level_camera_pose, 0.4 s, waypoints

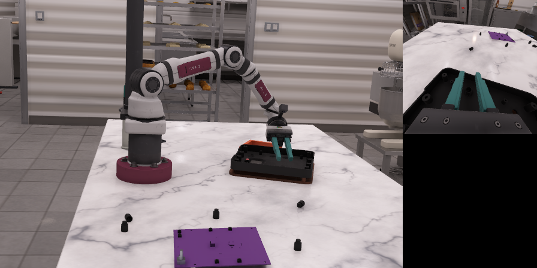R 282 426 1606, 6 42 -91, -100 0 -6, 26. Camera 498, 1 22 97, 100 -5 0
R571607651506542409400500494026

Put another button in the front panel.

R574600616473553419405502532027
